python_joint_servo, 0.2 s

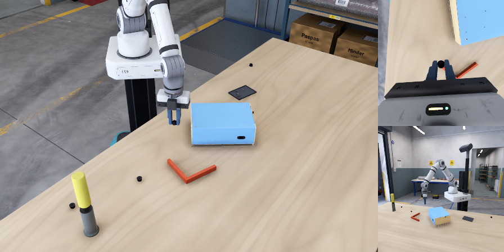R joints -17 38 103 0 38 31, 576 160 145, 1 0 -100, 23 97 0, 17. Torso joints 532. Base. Camera 1716 123 978, -80 6 -60, 8 100 0
arm.servo_j([-0.302, 0.666, 1.800, -0.004, 0.668, 0.541])
arm.gripper.move(0.017)
torso.move(0.532)
base.move(0.000, 0.000, 0.000)

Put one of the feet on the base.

arm.servo_j([-0.391, 0.669, 1.794, 0.006, 0.670, 0.622])
arm.gripper.move(0.010)
